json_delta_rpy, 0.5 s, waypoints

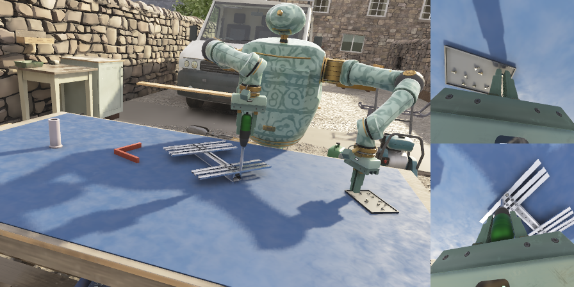R 596 -7 179, 0 0 -100, 31 -95 0, 34. L 506 373 26, 0 0 -100, -80 -59 0, 6. Base. Camera 1591 231 457, -90 -31 -31, -35 93 9

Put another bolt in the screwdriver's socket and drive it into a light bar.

{"right": {"position": {"x": 0.4, "y": 0.1, "z": -3.5}, "rotation": {"roll": -0.1, "pitch": -0.1, "yaw": 0.0}, "grip": 0.22}, "left": {"position": {"x": 0.7, "y": -1.0, "z": -10.1}, "rotation": {"roll": 0.0, "pitch": 0.1, "yaw": -3.7}, "grip": 0.00}, "base": {"forward": 0.0, "left": 0.2, "turn_left": 0.0}}
